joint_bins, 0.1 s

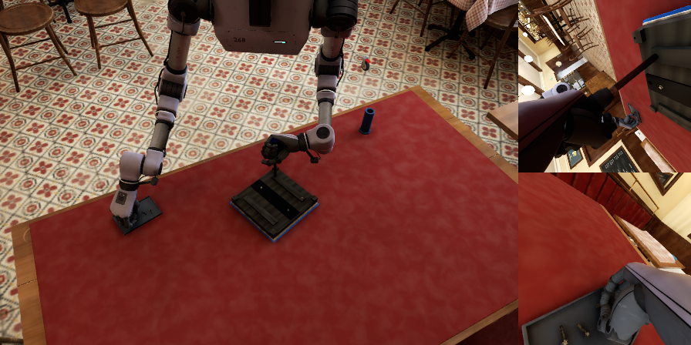R joints -6 17 83 6 -42 19, 436 -415 1, 0 0 -100, 97 -26 0, 0, tips 15 40 108, 21 50 110, 5 43 71, -11 40 63, -27 38 57. L joints -32 1 103 -97 74 -20, 265 24 170, 76 -63 -14, 65 74 18, 0, tips 35 -64 103, 21 -38 67, 5 -37 68, -11 -33 63, -26 -31 60. Torso joints 546. Base. Camera 1161 96 1205, -63 -6 -77, -9 100 0

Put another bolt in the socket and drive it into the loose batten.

128 129 130 128 127 128 0 128 128 128 128 128 128 128 128 128 128 128 128 128 128 128 127 128 130 128 128 130 0 128 128 128 128 128 128 128 128 128 128 128 128 128 128 127 128 128 128 128
